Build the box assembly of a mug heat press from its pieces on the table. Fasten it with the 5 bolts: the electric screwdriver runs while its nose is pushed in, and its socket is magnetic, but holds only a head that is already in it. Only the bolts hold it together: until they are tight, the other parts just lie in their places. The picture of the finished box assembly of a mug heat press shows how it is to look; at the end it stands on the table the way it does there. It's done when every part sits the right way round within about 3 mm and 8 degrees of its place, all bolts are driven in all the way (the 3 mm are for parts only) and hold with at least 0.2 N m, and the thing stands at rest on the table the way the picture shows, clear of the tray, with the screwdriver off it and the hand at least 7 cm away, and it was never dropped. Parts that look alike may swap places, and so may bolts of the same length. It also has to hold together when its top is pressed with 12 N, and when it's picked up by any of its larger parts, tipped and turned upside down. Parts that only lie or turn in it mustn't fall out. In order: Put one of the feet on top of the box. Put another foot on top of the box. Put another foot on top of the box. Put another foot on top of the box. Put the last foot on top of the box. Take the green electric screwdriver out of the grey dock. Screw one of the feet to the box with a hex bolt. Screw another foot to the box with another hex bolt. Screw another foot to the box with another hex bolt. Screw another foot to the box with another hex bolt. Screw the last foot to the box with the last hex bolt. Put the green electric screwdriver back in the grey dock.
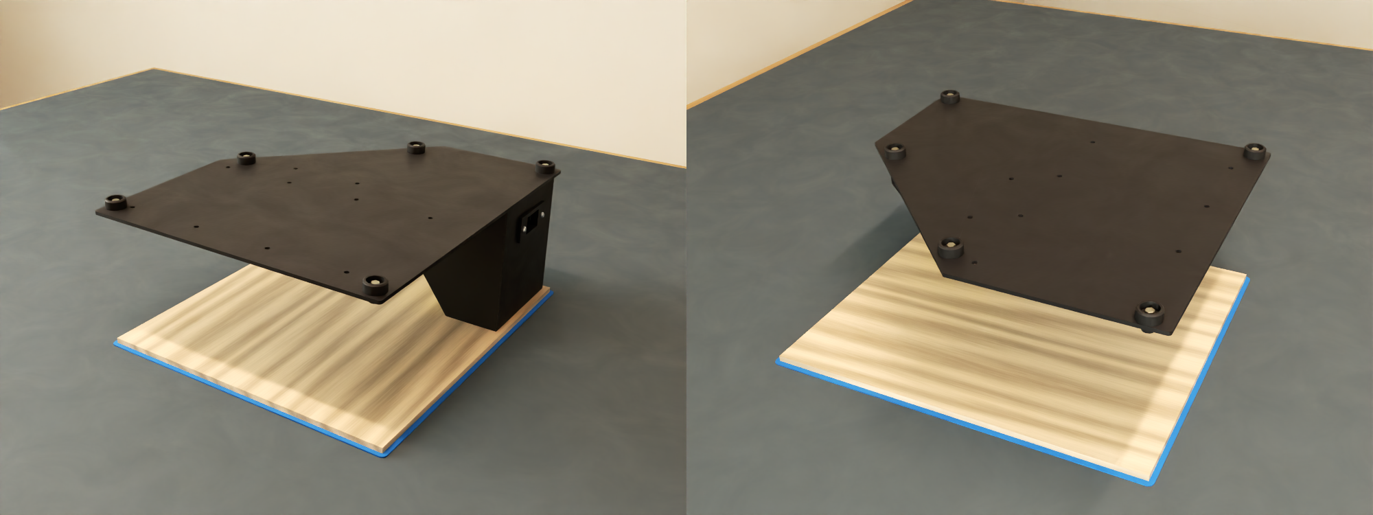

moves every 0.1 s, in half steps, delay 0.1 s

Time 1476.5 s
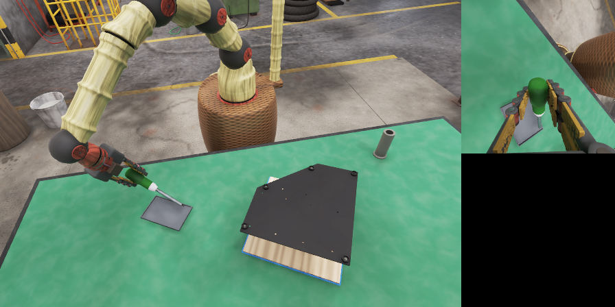C545 R412665397520589541554455571035e452548444

R553440486499486511500
R571434482499482515500
R581430480498480517500
R587430482498480517500
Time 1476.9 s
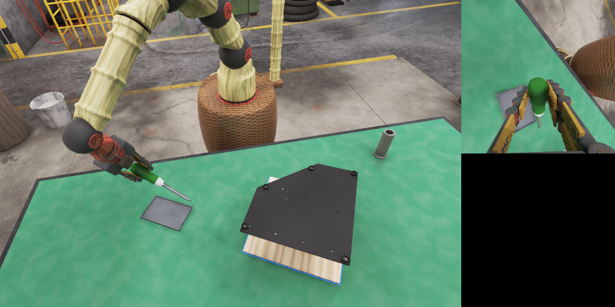C545 R424654394508591541551461577035e465538447

R587432482498478517500
R587434482498478517500
R587436482497480514500
R588436480497480514500
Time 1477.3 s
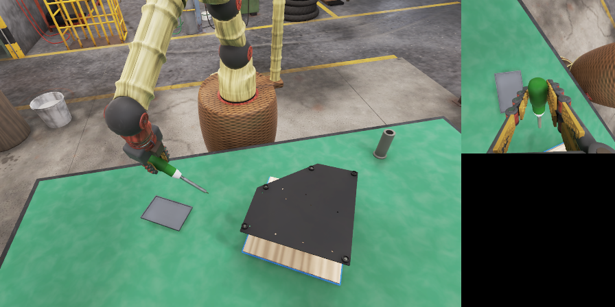C545 R442641390490591539543468585035e481529452

R589436483496478516500
R593436484496478516500
R595436488496478516500
R594436487495478513500
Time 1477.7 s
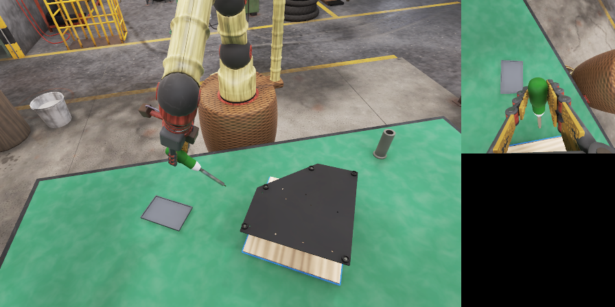C545 R460629386473590534533475591035e494523459

R594438490495478513500
R594442490494478515500
R598448492494478515500
R598454492494478515500
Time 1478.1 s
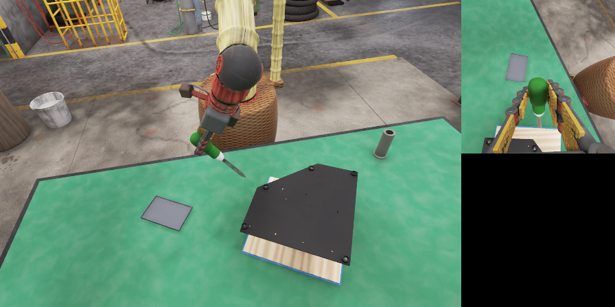C545 R480618383458587525520482596035e504519465

R598464492494476515500
R601472491494476515500
R606480494494476515500
R608484495492474514500
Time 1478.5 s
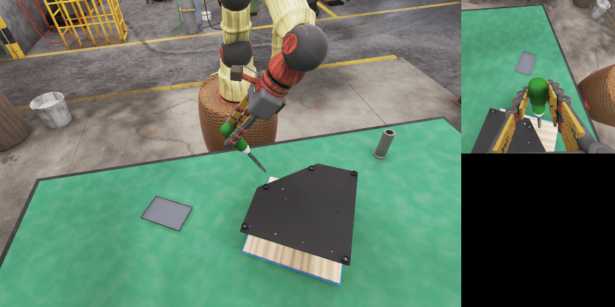C545 R501611381445582513505488599035e514518468

R606486498492474514500
R605486500492474514500
R604486502492474514500
R606488503491474516500
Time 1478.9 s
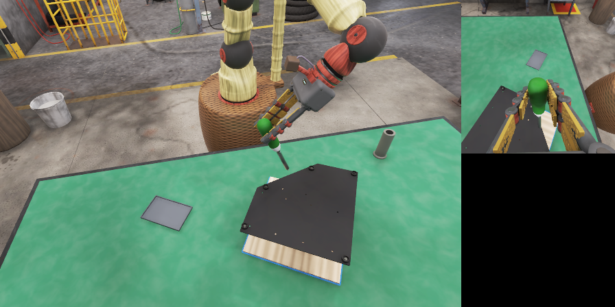C545 R523609381435576497488493599035e524519470

R607488504491474516500
R610488503492472514500
R611488506491472513500
R608490511491472513500
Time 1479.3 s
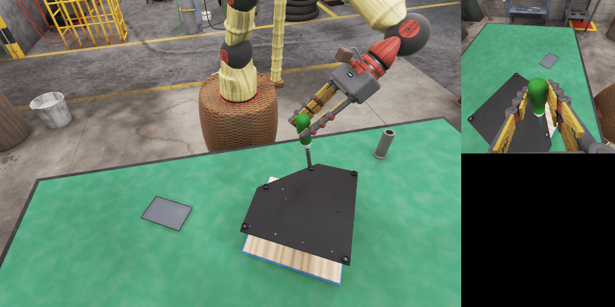C545 R547607381429567480470496595035e535522472

R606490514490474515500
R603490515490474515500
R602492514490472515500
R597496514491472513500
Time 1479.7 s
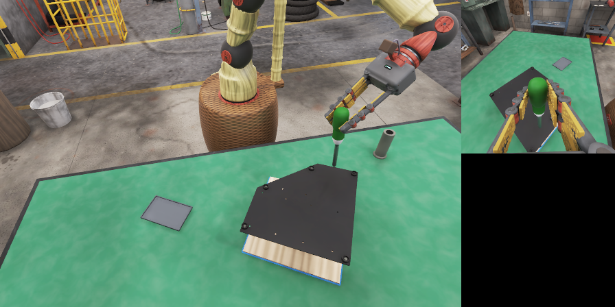C545 R569606384427557462453499588035e546526475

R582500513492476511500
R562506511493482508500
R536512508495488504500
R516518504498494504500
